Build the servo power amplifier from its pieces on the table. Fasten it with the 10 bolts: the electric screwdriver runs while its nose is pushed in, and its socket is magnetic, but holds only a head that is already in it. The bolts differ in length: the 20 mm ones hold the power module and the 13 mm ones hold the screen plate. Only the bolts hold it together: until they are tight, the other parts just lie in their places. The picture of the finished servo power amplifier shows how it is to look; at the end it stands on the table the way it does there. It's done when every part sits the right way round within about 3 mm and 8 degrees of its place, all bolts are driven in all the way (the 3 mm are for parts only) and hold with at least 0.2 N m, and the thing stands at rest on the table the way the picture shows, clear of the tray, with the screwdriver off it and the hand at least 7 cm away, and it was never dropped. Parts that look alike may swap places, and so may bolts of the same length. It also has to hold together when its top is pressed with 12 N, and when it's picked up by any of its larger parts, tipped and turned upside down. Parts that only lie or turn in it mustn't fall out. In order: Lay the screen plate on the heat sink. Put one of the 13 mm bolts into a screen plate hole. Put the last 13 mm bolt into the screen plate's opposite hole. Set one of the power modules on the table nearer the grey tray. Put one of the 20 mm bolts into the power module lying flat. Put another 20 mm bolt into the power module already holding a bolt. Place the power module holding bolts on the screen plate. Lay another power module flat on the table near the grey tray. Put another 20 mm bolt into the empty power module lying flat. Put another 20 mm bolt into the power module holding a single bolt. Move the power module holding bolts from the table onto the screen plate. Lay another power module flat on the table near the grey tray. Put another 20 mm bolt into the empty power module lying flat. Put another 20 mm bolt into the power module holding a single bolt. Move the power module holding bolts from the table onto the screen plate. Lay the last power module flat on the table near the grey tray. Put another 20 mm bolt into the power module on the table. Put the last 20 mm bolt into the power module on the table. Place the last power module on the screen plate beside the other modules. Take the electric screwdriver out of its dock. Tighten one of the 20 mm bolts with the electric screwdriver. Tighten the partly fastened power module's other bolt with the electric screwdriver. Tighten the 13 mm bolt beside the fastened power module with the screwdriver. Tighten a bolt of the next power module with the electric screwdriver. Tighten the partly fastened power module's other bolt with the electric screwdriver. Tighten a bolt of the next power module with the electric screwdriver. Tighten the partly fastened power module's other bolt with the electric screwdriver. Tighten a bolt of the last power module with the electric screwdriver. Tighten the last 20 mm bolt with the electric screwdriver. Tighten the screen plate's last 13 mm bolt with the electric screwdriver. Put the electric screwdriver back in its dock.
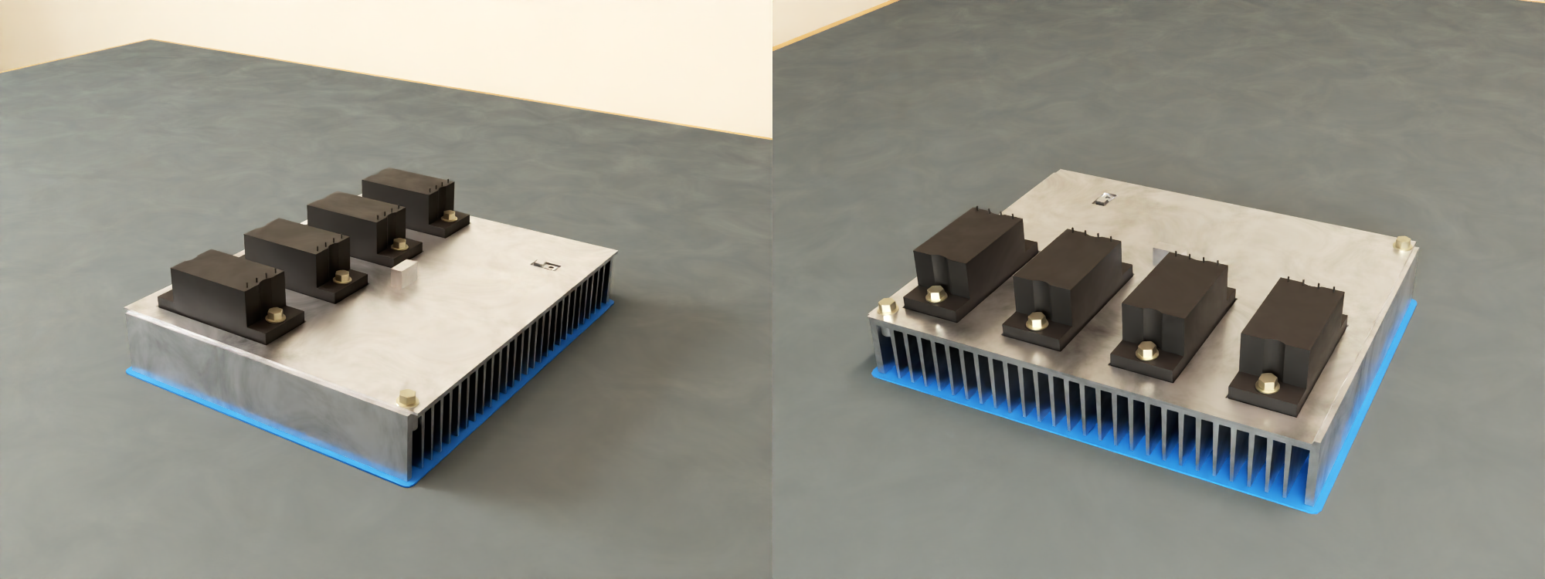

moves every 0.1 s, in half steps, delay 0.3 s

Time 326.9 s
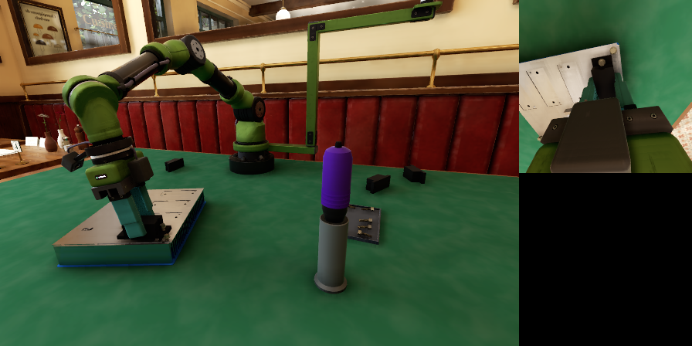C519 R444561352518598500499500400033e453481424

hold
hold
hold
hold
hold
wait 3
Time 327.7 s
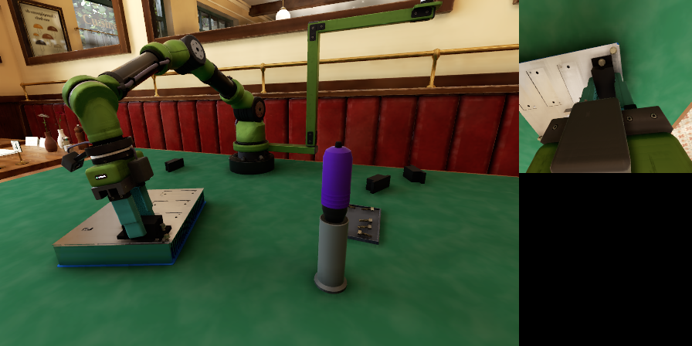C519 R444561352518598500499500400033e453481424

hold
hold
hold
hold
hold
hold
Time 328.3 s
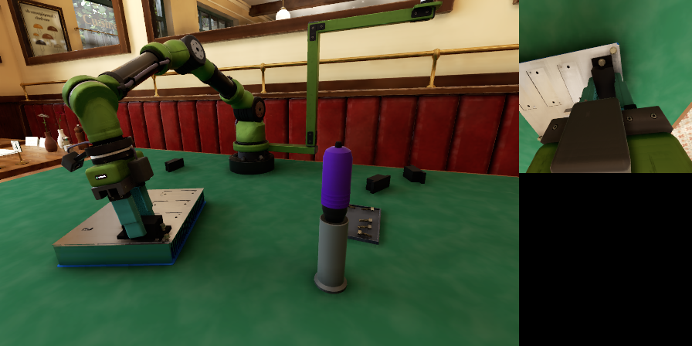C519 R444561352518598500499500400033e453481424

hold
hold
hold
hold
hold
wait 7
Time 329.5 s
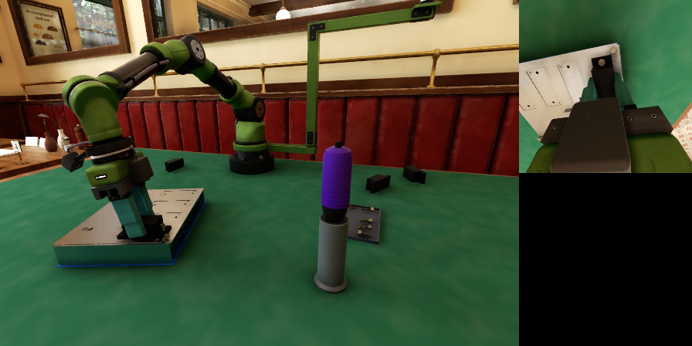C519 R444561352518598500499500400033e453481424

hold
hold
hold
R500508500500500500514
R500508500500500500511
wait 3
R500496500
R500490500
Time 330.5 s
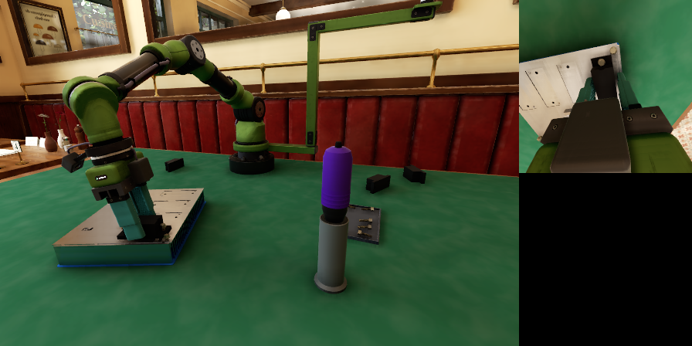C519 R444561352518598500500500400047e453481424

R500480500
R500472500
R500464500
R498458504500500502500
R491452513502502506500
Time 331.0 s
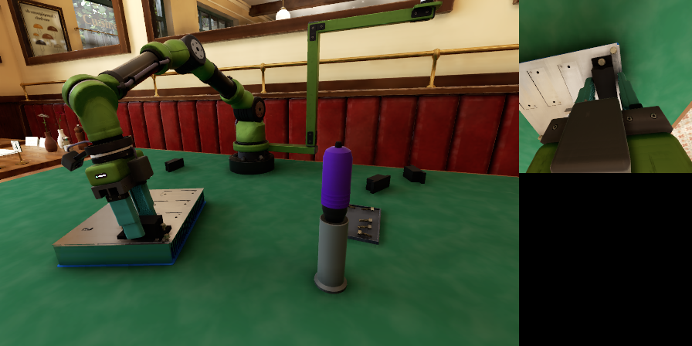C519 R444559352518598500499500400044e453481424

R482448527505504512531
R472444544506506521500
R465440559508508527500
R456438571508512531500
R452436574506514531500
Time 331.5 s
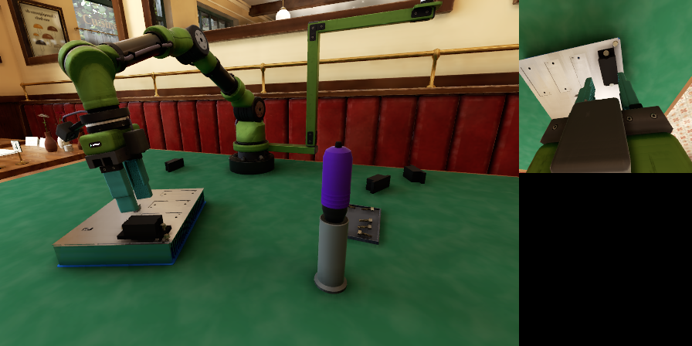C519 R442547355513599501498501400044e455474428

R450434574504516528500
R450434574504518526500
R452438574502520524500
R454440576500520522500
R455444579498520520500
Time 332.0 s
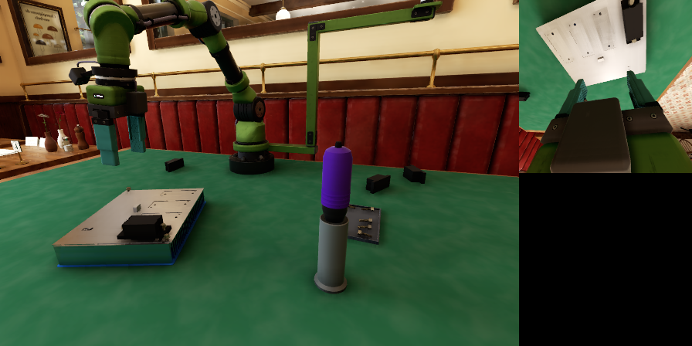C519 R431530374487599506485504401075e463457442

R457446581497522518500
R459448585495522516500
R462450591493524513500
R468456594493524511500
R472464594493524509500
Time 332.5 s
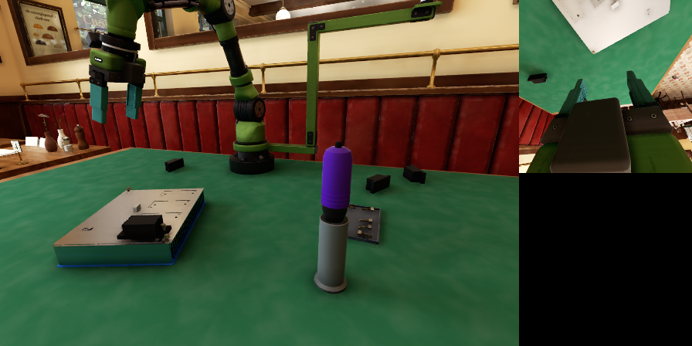C519 R418514395468594509467497406075e471447458

R472472594491524507500
R474478594490524505500
R476486598488526503500
R478496603486526501500
R482506601486526499500
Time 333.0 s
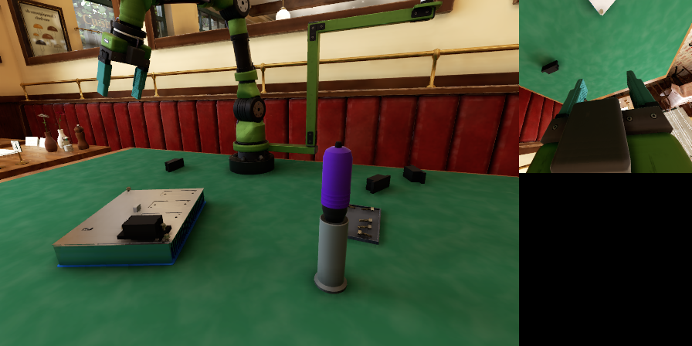C519 R409503420461592509447486416075e481442475

R486516595486526497500
R488528593485524493500
R490538594485524491500
R497550588483524489500
R501560580483524485500
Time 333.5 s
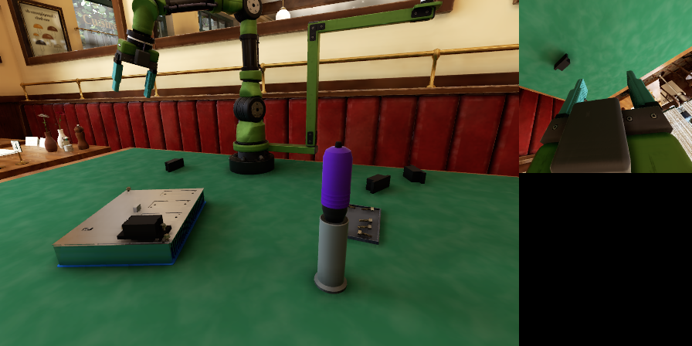C519 R404503447463593506429476434075e490441486

R504570573483522483500
R507578565484522481500
R512584555484522481500
R518590548486520479500
R523592544486520477500
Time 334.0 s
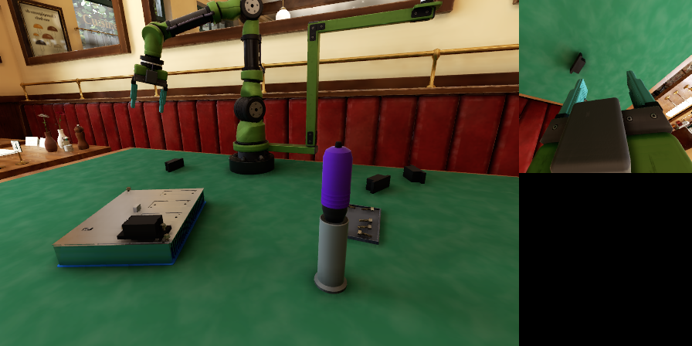C519 R403518471475597498413477456075e490442488

R521590542488522477500
R515580537491520481500
R512566529493518483500
R509546519495512488500
R505526512498508494500
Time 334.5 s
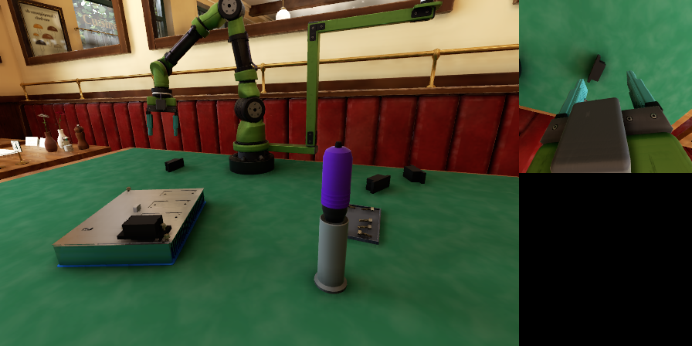C519 R408542484495599486403492477075e475442481

R502512506
hold
hold
hold
hold
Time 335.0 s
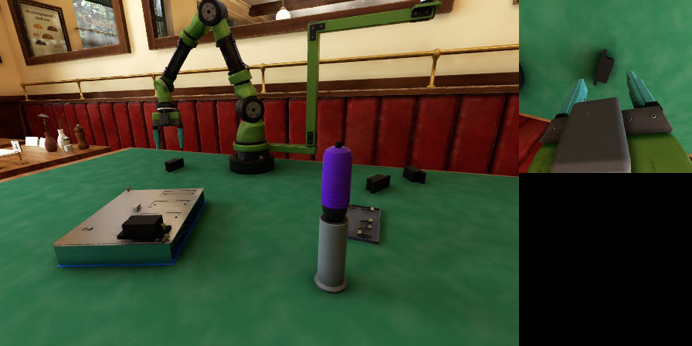C519 R410553489502599483401500488075e463445478

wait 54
R500500500498502498497
R500498500498506496507
R498498500501514492500
R498500502501528486500
R498502502502540478500
R496502502502548472500
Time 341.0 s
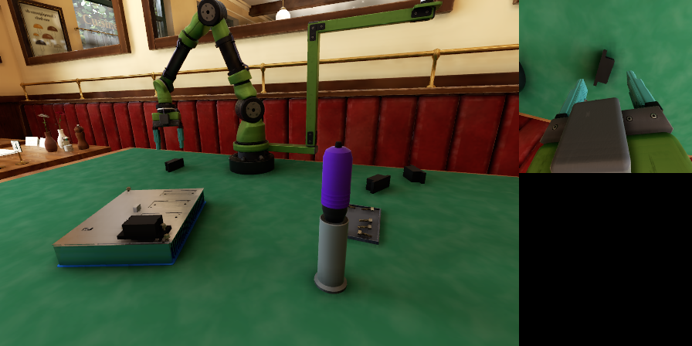C519 R410553489503598482401501490075e462445478

R496502500504554470500
R496502502507556468500
R496502502509556469500
R496504502511556467500
R494504502513556467500
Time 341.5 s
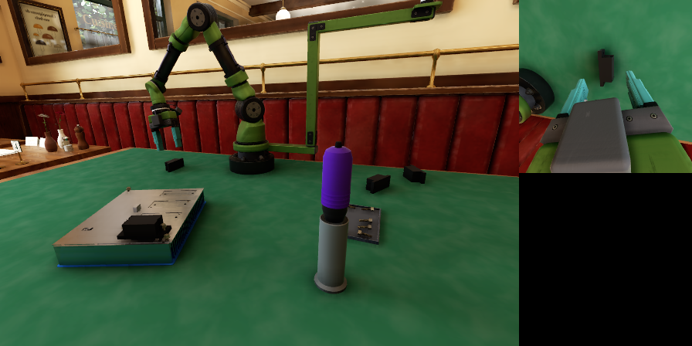C519 R409554489517597481407522528072e454449474

R494504502515554467500
R496506502519552467500
R496508500521552466500
R494508500521550466500
R494508502523550466500
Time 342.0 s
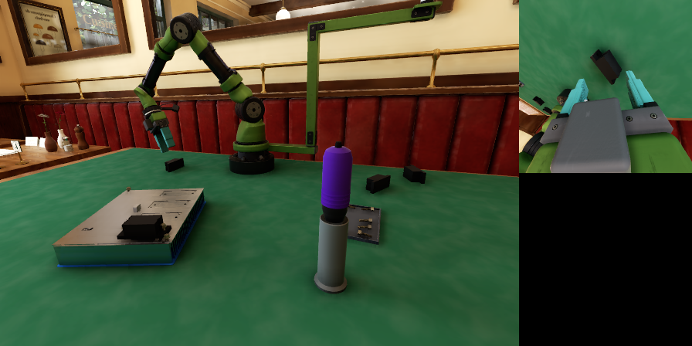C519 R408554489536591478444540573072e441458469

R496506502525548466500
R496506500527546466500
R496508500529544466500
R496510502529540468500
R496510502524534474500
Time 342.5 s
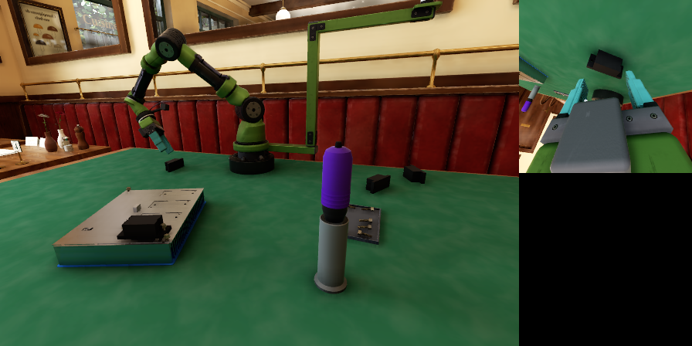C519 R406556490553581475498530595072e430469465

R496508502516522481500
R498504500509512489500
R500502500
R500502500502502500500
hold
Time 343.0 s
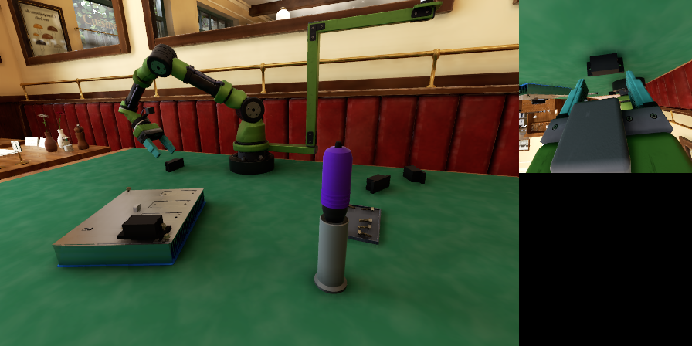C519 R405558490565572474535503593072e422480465

hold
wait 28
R500502500
R502508500
R504518498
R508530497
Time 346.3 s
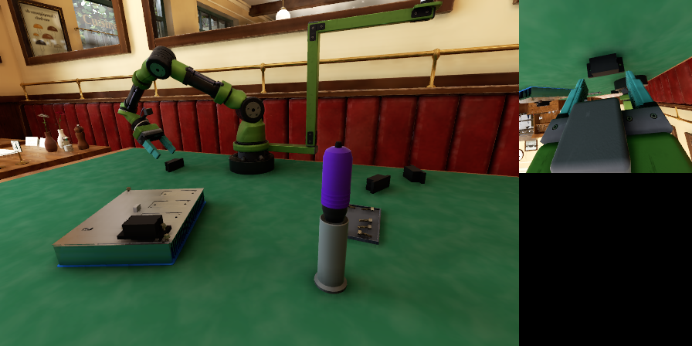C519 R405559490565571474538500593072e422481464

R510536495
R513534493500498500500
R513528493e495518484
R510518495
R508512497
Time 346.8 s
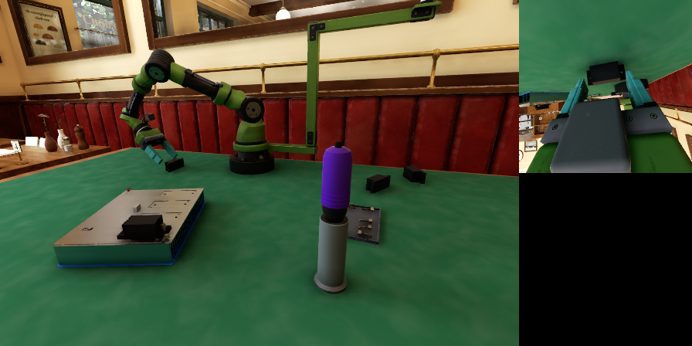C519 R407565489565571474538500593072e421484463

R506506498
R504504498
R502502500
hold
hold
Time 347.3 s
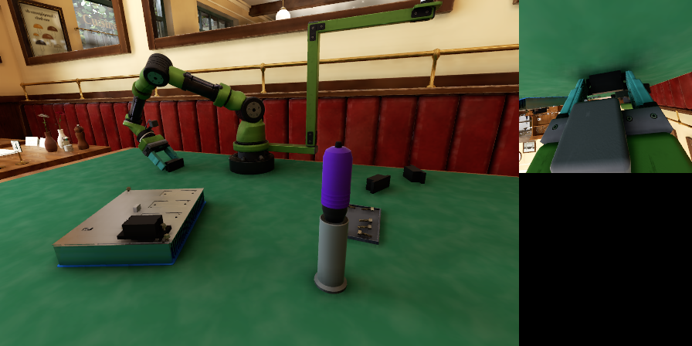C519 R409570488565571474537500593072e420486460

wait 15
R500500500500500500460
R500500500500500500460
R500500500500500500460
hold
hold
R500500500500500500460
R500500500500500500490
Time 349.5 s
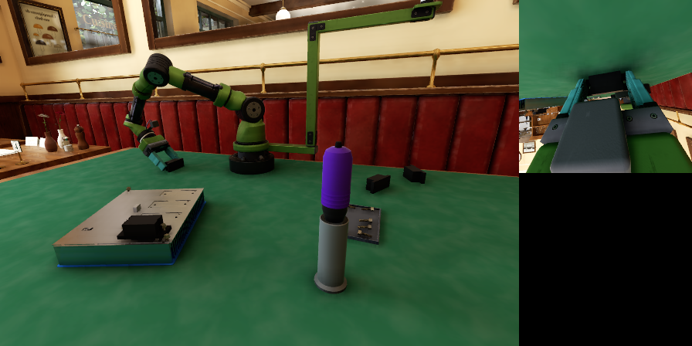C519 R410570488565571474537500593066e420486460

R500500500500500500490
R500500500500500500490
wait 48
R500498500
R500494500
R500484498
R502476494502500498500
R510472481508498497500
R519468465514498495500
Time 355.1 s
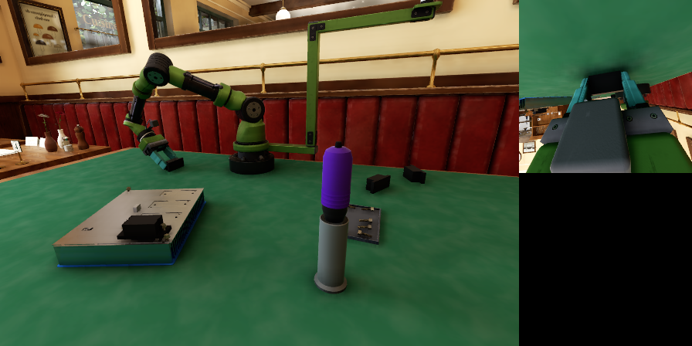C519 R410569488565571474537500593057e421486460

R528470446522496496500
R540476429533494495500e562484409
R549482422538494497500
R553486420540494499500
R557488420542494503500
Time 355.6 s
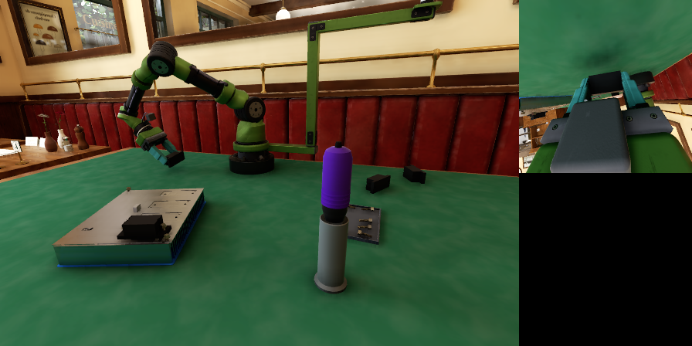C519 R415561478568572486535486593057e428480451

R561488419544494508500e613508413
R565490421545494512500
R566490425545494516500
R568492427542494522500
R568494429540494527500e644532462
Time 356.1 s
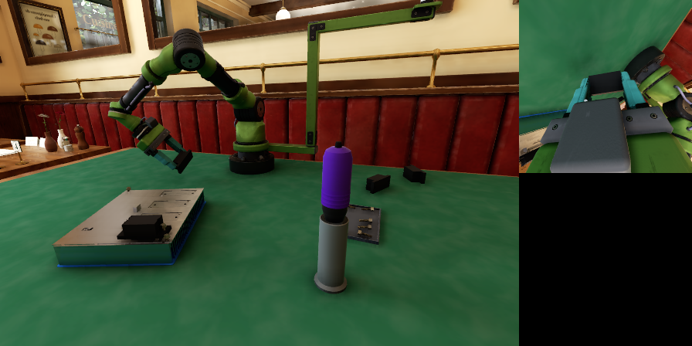C519 R430558456564574520532451581057e455478425

R568496431537494533500
R570496433533494537500
R571498436529494538500
R571498436525494540500e629550521
R573500438519494544500
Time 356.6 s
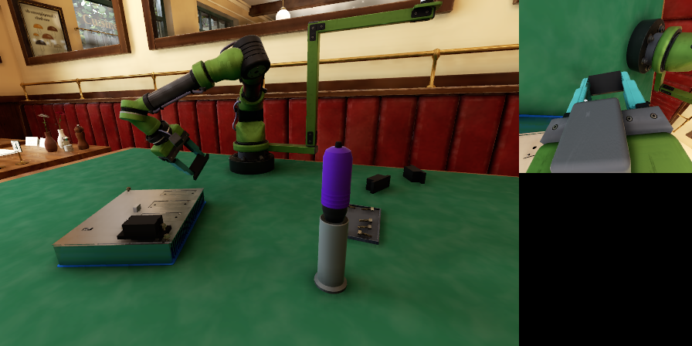C519 R449556437542575552544433561057e493485413

R575502444515494543500
R559504461511496533500e551472542
R540504475504498522500e495406538
R530504478499498516500e483414531
R528504480499498516500e488444523
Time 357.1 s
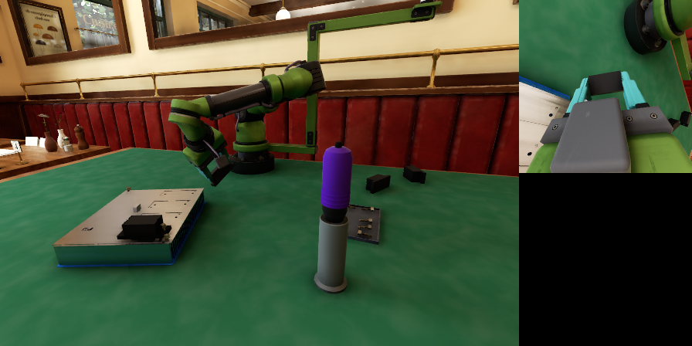C519 R468556421508573568566445552057e528498420

R528502480499498514500e488458519
R532502481499498516500e489462517
R553504470498496526500e486458523
R578506458495494536500e488460525
R592508457491494539500e494472520
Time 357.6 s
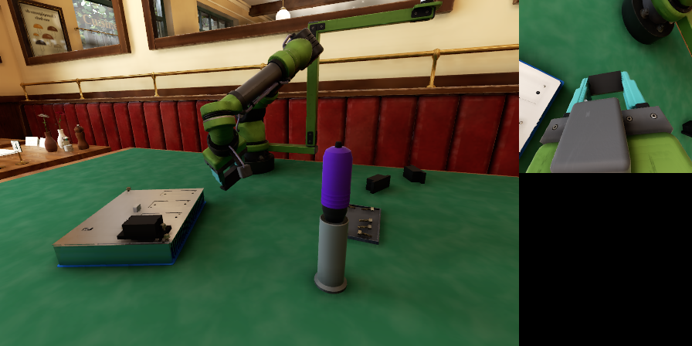C519 R477557415495573568572456553057e526480428

R595512464489496537500e501490510
R593516469487498533500e508504503
R582522475486496527500e512514495
R562528483488496519500e511520491
R539530489493498513500e507522487
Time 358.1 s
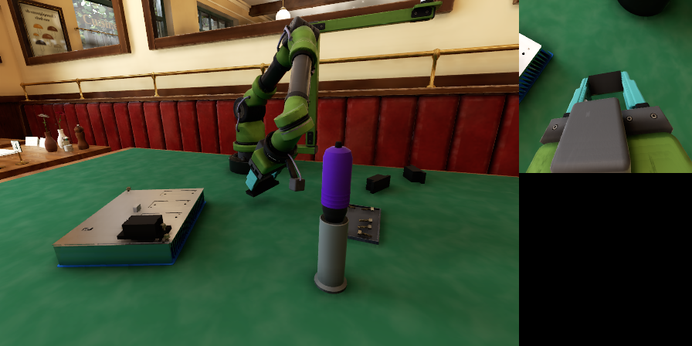C519 R499559405468571562579485559057e524473433

R519528493
R506524498e495512488
R502516500
R500510500e491502491
R500506500
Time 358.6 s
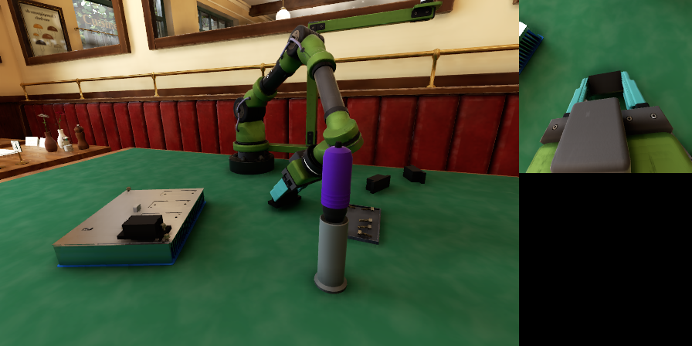C519 R511566402456570556579500562057e527478431

Re491498493
R500508500
hold
hold
hold
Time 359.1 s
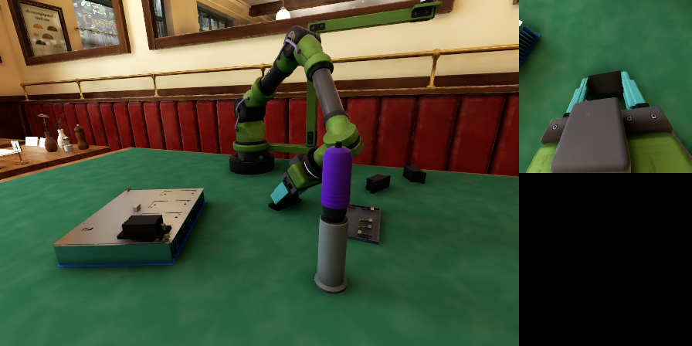C519 R511568402456570556579500562057e525478428

hold
hold
hold
hold
hold
hold
hold
hold
hold
hold
hold
hold
hold
hold
hold
R500508500498500500500
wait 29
R500508500498500500514
R500508500498500500511
hold
hold
hold
R500498500
R500494498e490496497
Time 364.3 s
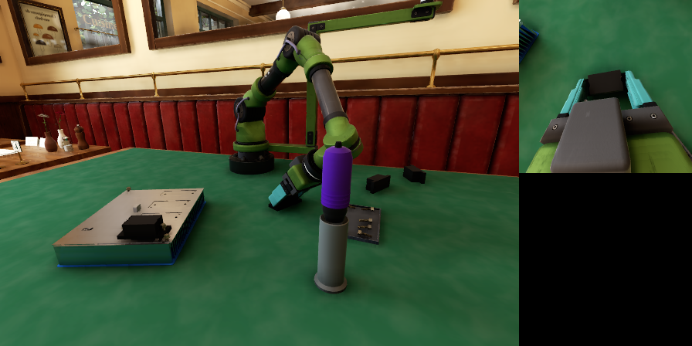C519 R511569402456571556579500562071e524478428

R504488496
R507482491e486494495
R509476489
R509470487498500498500e478486498
R511470491495498492500
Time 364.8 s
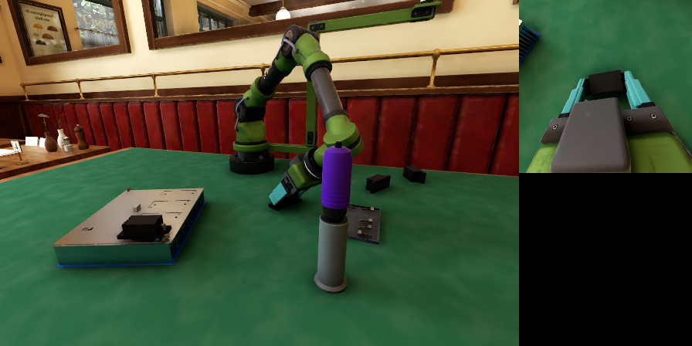C519 R512567401456571556579500562068e523477428

R512474497487494483460
R514482505480490470460
R515490509475486462460
R518496503469486457500
R523500494466484455471
